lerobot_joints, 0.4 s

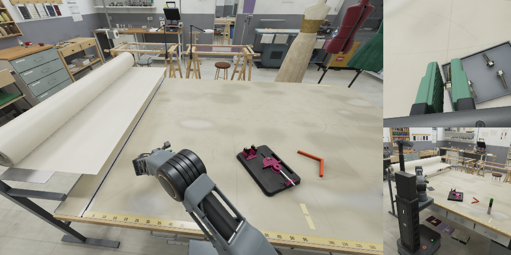R joints -51 57 78 -75 66 -42, 544 333 867, 75 -47 -46, -58 -81 -11, 13. Torso joints 465. Base. Camera 25 175 1502, 76 7 -64, 9 -100 0
{"j1.pos": -50.9, "j2.pos": 57.2, "j3.pos": 78.4, "j4.pos": -74.7, "j5.pos": 66.4, "j6.pos": -42.1, "grip.pos": 14, "t1.pos": 464.9, "forward.pos": 0.0, "left.pos": 0.0, "turn_left.pos": 0.0}

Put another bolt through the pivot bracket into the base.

{"j1.pos": -43.9, "j2.pos": 44.6, "j3.pos": 86.9, "j4.pos": -65.9, "j5.pos": 62.1, "j6.pos": -39.6, "grip.pos": 8, "t1.pos": 464.8, "forward.pos": 0.0, "left.pos": 0.0, "turn_left.pos": 0.0}
